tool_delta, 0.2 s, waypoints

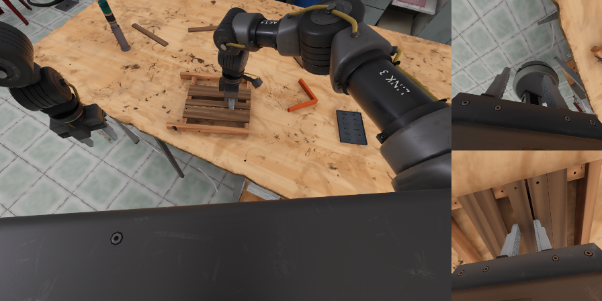R 22 595 492, 0 100 0, -9 0 -100, 26. L -371 507 283, 1 100 0, 95 -1 32, 59. Base. Camera 640, 0 90 44, 100 0 0

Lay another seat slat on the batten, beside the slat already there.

R501503500500500500489 L500500500 B500500500
